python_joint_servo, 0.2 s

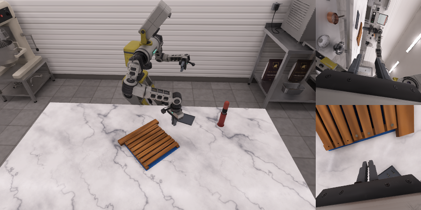R joints 102 78 -116 95 -91 77 144, 399 -458 64, -2 -5 -100, -80 60 -1, 6. L joints -10 33 5 114 122 -81 -167, 309 142 140, 0 -100 1, 0 1 100, 40. Torso joints 344. Base. Camera 585 -1324 987, -25 72 -65, 95 31 -1
right.servo_j([1.776, 1.357, -2.025, 1.665, -1.594, 1.347, 2.518])
right.gripper.move(0.006)
left.servo_j([-0.171, 0.574, 0.087, 1.996, 2.137, -1.413, -2.909])
left.gripper.move(0.040)
torso.move(0.344)
base.move(0.000, 0.000, 0.000)

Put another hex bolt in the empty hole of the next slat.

right.servo_j([1.755, 1.544, -1.979, 1.573, -1.411, 1.192, 2.300])
right.gripper.move(0.000)
base.move(0.000, 0.000, -0.001)
